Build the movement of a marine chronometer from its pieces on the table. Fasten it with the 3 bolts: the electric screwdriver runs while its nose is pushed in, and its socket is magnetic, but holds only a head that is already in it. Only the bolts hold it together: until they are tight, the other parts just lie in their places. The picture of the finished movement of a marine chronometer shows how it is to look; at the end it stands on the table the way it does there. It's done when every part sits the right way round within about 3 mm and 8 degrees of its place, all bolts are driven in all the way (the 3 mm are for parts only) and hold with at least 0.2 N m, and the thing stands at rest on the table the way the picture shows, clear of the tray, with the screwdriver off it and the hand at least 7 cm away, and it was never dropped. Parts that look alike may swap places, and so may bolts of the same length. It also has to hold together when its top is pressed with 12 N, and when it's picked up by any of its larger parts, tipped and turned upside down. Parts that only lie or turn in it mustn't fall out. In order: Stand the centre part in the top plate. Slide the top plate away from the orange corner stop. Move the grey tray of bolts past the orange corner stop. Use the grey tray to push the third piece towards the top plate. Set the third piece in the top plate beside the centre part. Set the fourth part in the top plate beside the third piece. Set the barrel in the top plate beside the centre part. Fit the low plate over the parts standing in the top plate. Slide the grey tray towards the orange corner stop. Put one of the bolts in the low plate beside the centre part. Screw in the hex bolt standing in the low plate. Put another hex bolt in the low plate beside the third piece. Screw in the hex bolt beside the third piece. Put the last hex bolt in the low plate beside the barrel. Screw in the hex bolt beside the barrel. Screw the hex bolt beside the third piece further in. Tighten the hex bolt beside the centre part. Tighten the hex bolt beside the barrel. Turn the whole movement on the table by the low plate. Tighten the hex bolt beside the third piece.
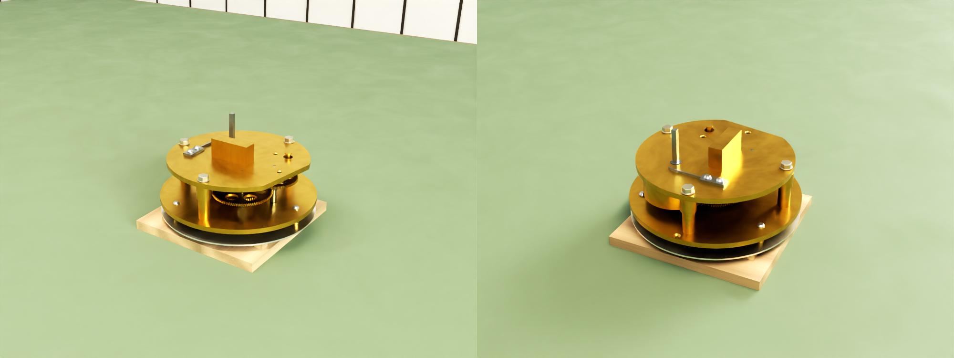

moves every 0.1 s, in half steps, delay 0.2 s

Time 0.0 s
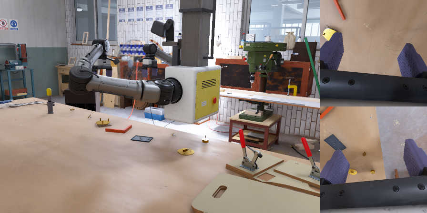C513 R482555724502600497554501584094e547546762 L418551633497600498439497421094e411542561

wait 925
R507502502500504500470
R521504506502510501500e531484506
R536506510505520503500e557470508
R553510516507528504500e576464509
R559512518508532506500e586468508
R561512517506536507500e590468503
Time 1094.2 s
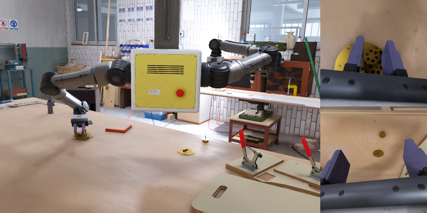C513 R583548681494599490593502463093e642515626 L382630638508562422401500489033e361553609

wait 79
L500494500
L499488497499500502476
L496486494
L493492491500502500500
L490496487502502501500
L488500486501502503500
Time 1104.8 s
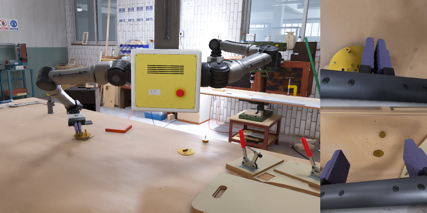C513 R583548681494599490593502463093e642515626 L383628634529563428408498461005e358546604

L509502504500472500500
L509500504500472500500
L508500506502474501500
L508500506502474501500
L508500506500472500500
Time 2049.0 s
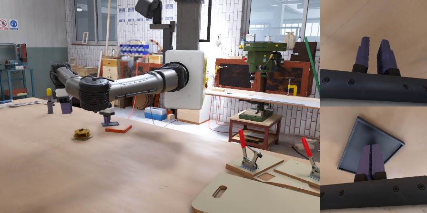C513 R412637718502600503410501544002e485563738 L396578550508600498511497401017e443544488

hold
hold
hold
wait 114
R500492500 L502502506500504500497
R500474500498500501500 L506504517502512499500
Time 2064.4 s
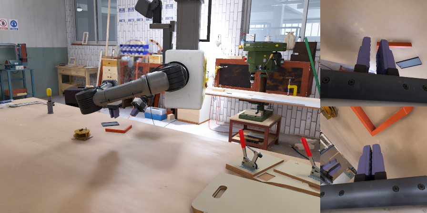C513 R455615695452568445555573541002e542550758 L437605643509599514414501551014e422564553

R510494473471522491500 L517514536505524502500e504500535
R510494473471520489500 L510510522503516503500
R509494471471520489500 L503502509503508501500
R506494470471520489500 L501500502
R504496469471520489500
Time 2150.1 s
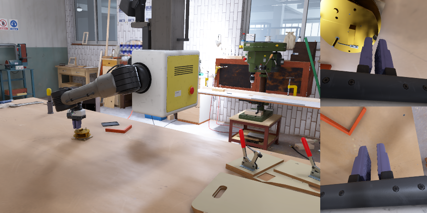C513 R456578709506599490579502561015e536550716 L376627656498600502405497530009e387567573

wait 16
L500500500500496500500
L497502500500480500500
L496502498500458503500
L492500497500432503500e499502499
L489500497500414500500
L486500497501406499500
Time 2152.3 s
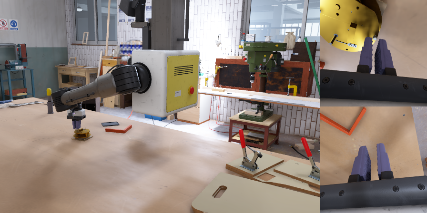C513 R456578709506599490579502561015e536550716 L375627656497600502402497520009e388568573

L490500495500406500500
L492500494500406500500e499504496
L490500493500406500500
L490500490500406500500
L493500487500404500500
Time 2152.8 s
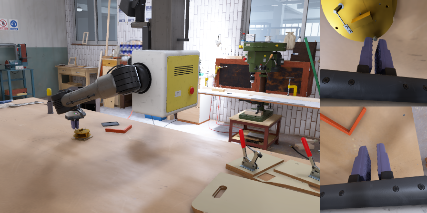C513 R456578709506599490579502561015e536550716 L372627653496600499417496444009e388569572

L497500489500404500500
L499500487500410500500e496508487
L502500490500428500500
L499500493500448500500
L500502497500472500500
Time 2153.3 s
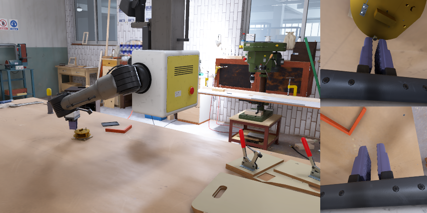C513 R456578709506599490579502561015e536550716 L371627647498600496497496400009e387572569

L499504499
L499504501
L499504501
hold
L500500500500500500497
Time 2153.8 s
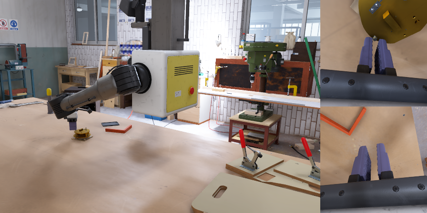C513 R456578709506599490579502561015e536550716 L371628646499600496521497402009e387573568

L500500500
hold
hold
hold
hold
L500500500500506500500
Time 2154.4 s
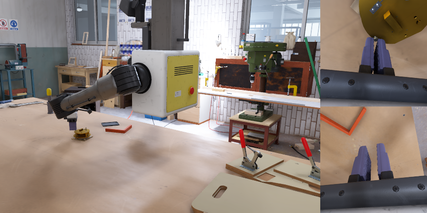C513 R456578709506599490579502561015e536550716 L371628646499600496521497402005e388573569

L500502503500524500500
L501504507500546500500
L503504511500574500500
L504502513500596500500
L507502513500604500500e500482514
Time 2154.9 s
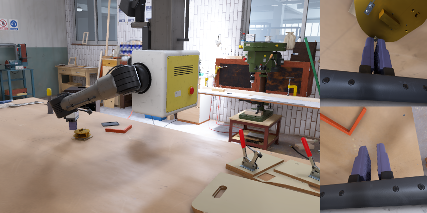C513 R456578709506599490579502561015e536550716 L371628647498600496504497400005e388573569

L508500512500604500500
L511500509500604500500
L513500507500604500500
L513502505499604499500
L513502502499604499500e497488503
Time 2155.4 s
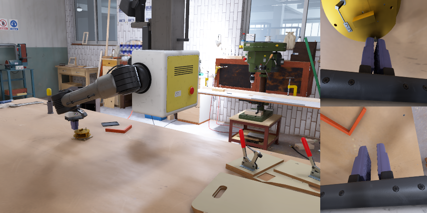C513 R456578709506599490579502561015e536550716 L372628653496600499417496444005e388569573

L513502499500604500500
L513502496500606500500
L513502493500606500500
L512502492500600500500
L507502493500582500500e493490496
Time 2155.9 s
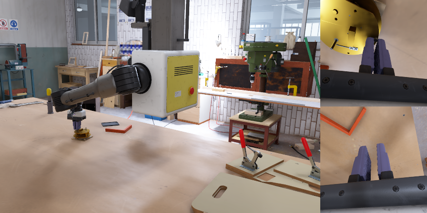C513 R456578709506599490579502561015e536550716 L376628655496600502404496527005e387567573

L506502495499556499505
L503500497500530500500
L501498499500510500500
L500496500
L500492500
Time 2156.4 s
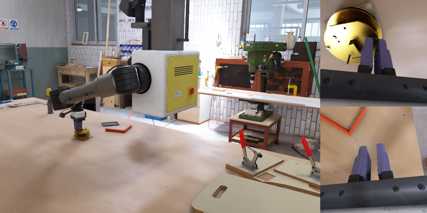C513 R456578709506599490579502561015e536550716 L380628654498600503440496580010e386566572

hold
hold
hold
hold
hold
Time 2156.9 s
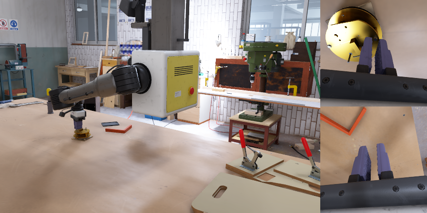C513 R456578709506599490579502561015e536550716 L380627654498600503439496580010e386565571

hold
hold
hold
hold
hold
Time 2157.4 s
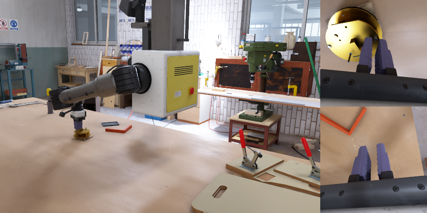C513 R456578709506599490579502561015e536550716 L380627654498600503439496579010e386565571

hold
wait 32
L499500501500492500500
L497500503500472500500
L494500503500446500500
L491500505500418500500
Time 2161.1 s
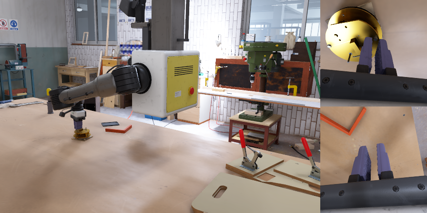C513 R456578709506599490579502561015e536550716 L380627654498600503438496578010e386565572

L489502505500400500500e507506507
L489500505500394500500
L486500502500392500500
L486500500500392500500
L487500495500392500500e500506497
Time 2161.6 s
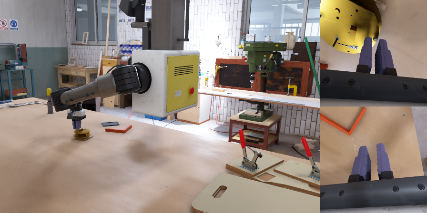C513 R456578709506599490579502561015e536550716 L375627655497600502401496515010e387567573

L489498494500392500500
L489498491500392500500
L490500490500392500500
L493502487500392500500e496508484
L495500486500392500500
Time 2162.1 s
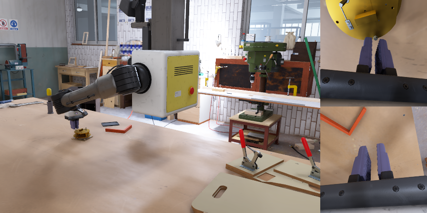C513 R456578709506599490579502561015e536550716 L371627652497600498433497426010e388570572

L496498487501400501500
L499500490500420500500
L502504493500446500500
L500504497500474500500
L501504499
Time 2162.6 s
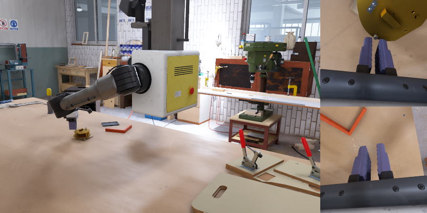C513 R456578709506599490579502561015e536550716 L371627646499600497517497402010e387573568

hold
L500502500
hold
L500502500500500500497
hold
hold
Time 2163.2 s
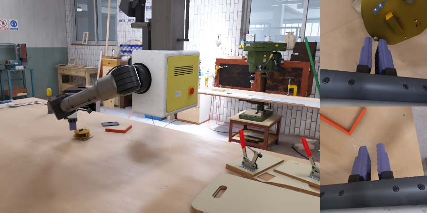C513 R456578709506599490579502561015e536550716 L371628646499600497528497404010e387574568

hold
hold
L500500500500500500497
hold
hold
L500500500500508500507
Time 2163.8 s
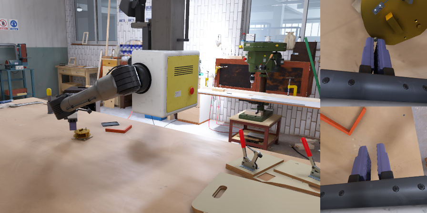C513 R456578709506599490579502561015e536550716 L371628646499600497528497404005e387574568

L498502504500528500500
L498502507500554500500
L500502508500582500500e498484510
L503502511500600500500
L504502513500606500500
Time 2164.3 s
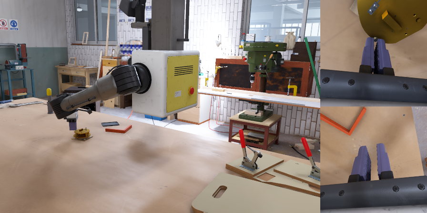C513 R456578709506599490579502561015e536550716 L371628647499600497508497400005e388573569

L507502513500608500500
L511502512501608501500e501486513
L512502510501606501500
L513502507500608500500
L514502503500608500500
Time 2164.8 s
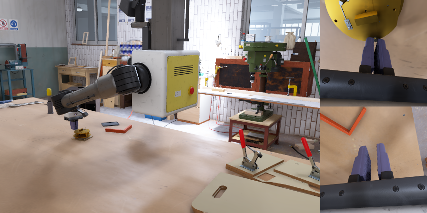C513 R456578709506599490579502561015e536550716 L371628652497600499430497428005e388570572

L514502500500608500500
L514502498500608500500e493488498
L513502496500608500500
L511502495500600500500
L509502495500578500500
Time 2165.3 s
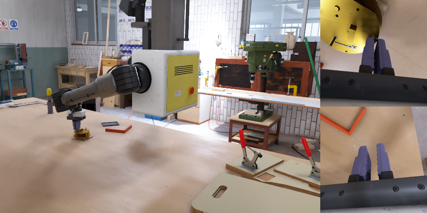C513 R456578709506599490579502561015e536550716 L376628655497600502404496529005e387567573

L506500495501552499514
L503500497500526497505
L501498499
L500494500500500500500
L500492500
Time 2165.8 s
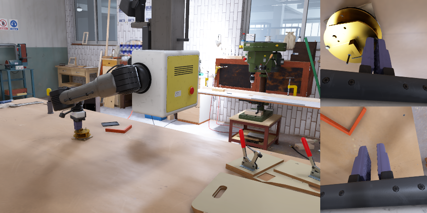C513 R456578709506599490579502561015e536550716 L380628654499600503438497579005e386566572

hold
hold
hold
hold
hold
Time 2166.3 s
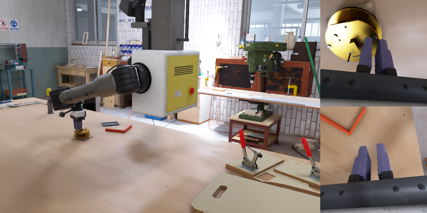C513 R456578709506599490579502561015e536550716 L380627654499600503439497579010e386566572

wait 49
L499500501500482500500
L497498503500460500500
L493498504500432500500e503500506
L489500505500408500500
L486500505500396500500
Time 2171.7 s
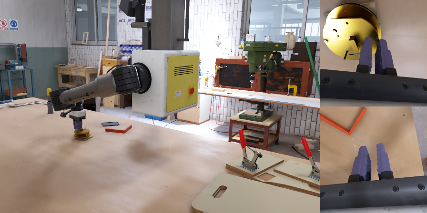C513 R456578709506599490579502561015e536550716 L379627655498600503424497565010e386566572

L487500504500394500500
L487500501500394500500e503504503
L486500497500392500500
L486500494500392500500
L489502491500394500500
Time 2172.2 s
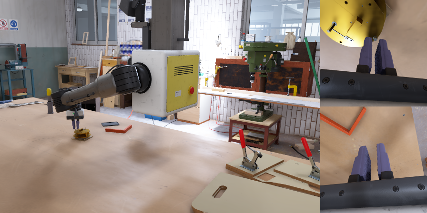C513 R456578709506599490579502561015e536550716 L373627654496600501403497476010e387568573

L492500488500392500500e497508491
L493500487500392500500
L493500487500392500500
L499502487500394500500
L502500487500394500500e498512486
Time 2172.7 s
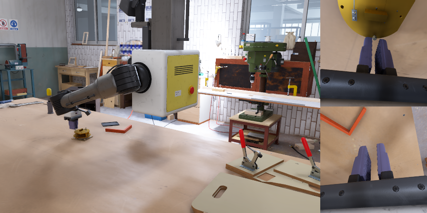C513 R456578709506599490579502561015e536550716 L370627649497600498467497406010e387570571

L502500487500394500500
L502498490500410500500
L503500492500434500500
L504502496500462500500
L503504500
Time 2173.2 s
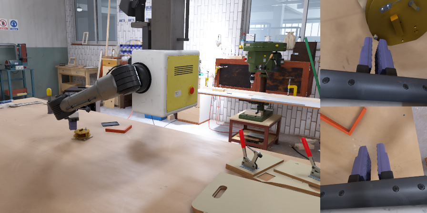C513 R456578709506599490579502561015e536550716 L372627644500600497553497415010e387574567

L501504501
L500504500500500500500
hold
L500502500500500500497
L500500500
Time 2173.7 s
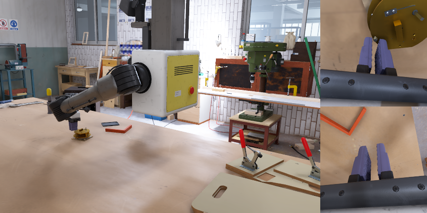C513 R456578709506599490579502561015e536550716 L373628644500600497562497422010e388576567

hold
hold
L500500500500500500497
hold
hold
L499502501500518500507
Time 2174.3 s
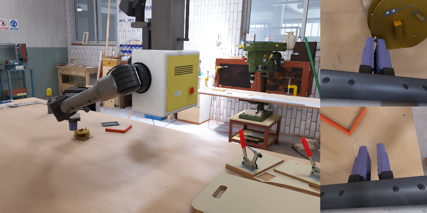C513 R456578709506599490579502561015e536550716 L373628644500600497562497422005e388576567

L498502504500540500500
L498504507500568500500e495484510
L497504511500592500500
L498504513500604500500
L501502513500606500500
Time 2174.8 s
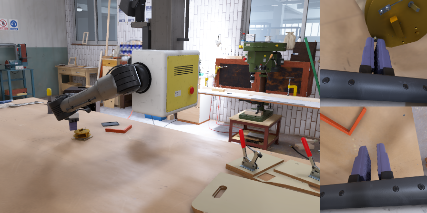C513 R456578709506599490579502561015e536550716 L372628645500600497538497408005e387574567

L504502513500608500500
L507502513500608500500e501484516
L508502512500608500500
L510502510500606500500
L513502507500606500500
